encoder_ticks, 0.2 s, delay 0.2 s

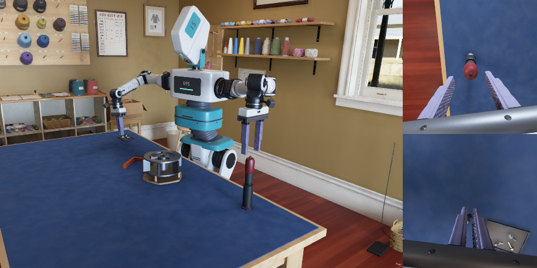R joints 88 108 -106 118 -88 73 18, 262 -463 67, 0 17 -98, -17 -97 -17, 11. L joints 113 67 -108 51 95 -99 66, 459 622 246, 0 0 -100, 99 -12 0, 66. Torso joints 345. Base. Camera 1505 1232 622, -75 -61 -26, -64 77 3
3051,3273,845,3386,1051,2874,2254,11,3338,2806,821,2626,3128,926,2799,66,345,0,0,2048

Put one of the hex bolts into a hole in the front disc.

3057,3102,871,3337,1148,2871,2178,0,3338,2805,821,2626,3127,926,2799,66,345,0,0,2048
